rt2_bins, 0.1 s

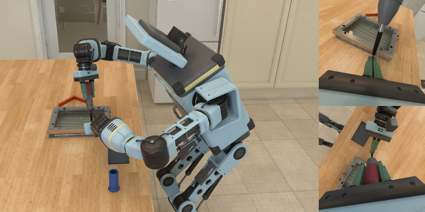R 509 -148 245, 0 34 -94, 87 47 17, 34. L 510 -86 101, 0 -81 -58, -100 0 0, 2. Base. Camera 808 1388 1043, -35 -81 -48, -93 38 4

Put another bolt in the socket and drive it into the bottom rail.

0 128 128 127 128 128 128 198 128 128 128 128 128 128 249 128 128 128
